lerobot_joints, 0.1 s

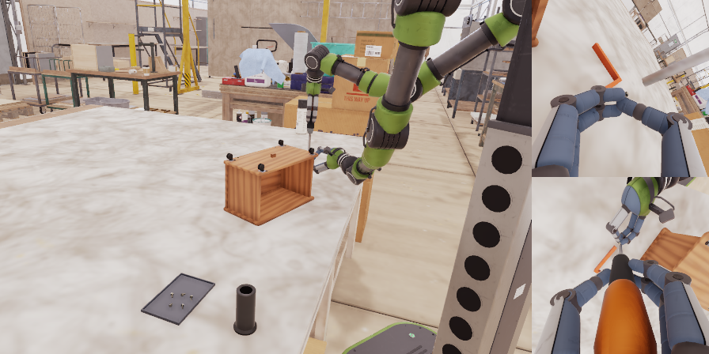R joints -26 41 68 -27 -92 -123, 665 27 255, -12 11 -99, -80 58 16, 19, tips 0 -18 145, 12 19 146, -12 16 146. L joints -35 16 41 -142 -54 -76, 643 34 84, 87 39 -29, 47 -57 67, 0, tips 0 4 129, 12 -3 131, -12 -4 131. Torso joints 689. Base. Camera -490 1005 565, 78 -52 -35, -54 -84 4
{"right_j1.pos": -25.7, "right_j2.pos": 41.2, "right_j3.pos": 67.6, "right_j4.pos": -26.5, "right_j5.pos": -92.2, "right_j6.pos": -122.6, "right_grip.pos": 15, "right_thumb_x.pos": 0.0, "right_thumb_y.pos": -18.0, "right_thumb_z.pos": 144.6, "right_index_x.pos": 11.5, "right_index_y.pos": 18.9, "right_index_z.pos": 146.1, "right_middle_x.pos": -11.5, "right_middle_y.pos": 16.3, "right_middle_z.pos": 146.3, "left_j1.pos": -35.2, "left_j2.pos": 16.0, "left_j3.pos": 40.8, "left_j4.pos": -141.6, "left_j5.pos": -54.4, "left_j6.pos": -76.5, "left_grip.pos": 0, "left_thumb_x.pos": 0.0, "left_thumb_y.pos": 3.7, "left_thumb_z.pos": 128.8, "left_index_x.pos": 11.5, "left_index_y.pos": -3.4, "left_index_z.pos": 130.9, "left_middle_x.pos": -11.5, "left_middle_y.pos": -4.0, "left_middle_z.pos": 130.9, "t1.pos": 689.1, "forward.pos": 0.0, "left.pos": 0.0, "turn_left.pos": 0.0}

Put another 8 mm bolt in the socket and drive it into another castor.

{"right_j1.pos": -25.8, "right_j2.pos": 42.5, "right_j3.pos": 67.4, "right_j4.pos": -26.6, "right_j5.pos": -93.2, "right_j6.pos": -123.0, "right_grip.pos": 3, "right_thumb_x.pos": 0.0, "right_thumb_y.pos": 2.1, "right_thumb_z.pos": 136.2, "right_index_x.pos": 11.5, "right_index_y.pos": 2.7, "right_index_z.pos": 140.1, "right_middle_x.pos": -11.5, "right_middle_y.pos": 0.5, "right_middle_z.pos": 139.6, "left_j1.pos": -35.2, "left_j2.pos": 16.0, "left_j3.pos": 40.9, "left_j4.pos": -141.6, "left_j5.pos": -54.3, "left_j6.pos": -76.5, "left_grip.pos": 0, "left_thumb_x.pos": 0.0, "left_thumb_y.pos": 2.6, "left_thumb_z.pos": 128.3, "left_index_x.pos": 11.5, "left_index_y.pos": -2.0, "left_index_z.pos": 129.9, "left_middle_x.pos": -11.5, "left_middle_y.pos": -2.1, "left_middle_z.pos": 129.8, "t1.pos": 689.1, "forward.pos": 0.0, "left.pos": -0.1, "turn_left.pos": 0.0}
